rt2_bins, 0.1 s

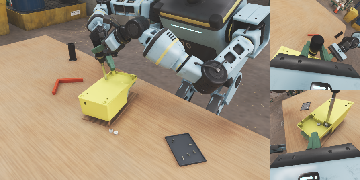R 455 -191 127, 29 83 -48, 95 -33 2, 0. L 565 -147 266, 28 -81 -52, -89 -42 17, 32. Base. Camera 1160 668 656, -61 -61 -51, -71 70 0

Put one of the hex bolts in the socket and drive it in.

0 128 128 128 128 128 128 255 128 128 128 128 128 128 203 128 128 128
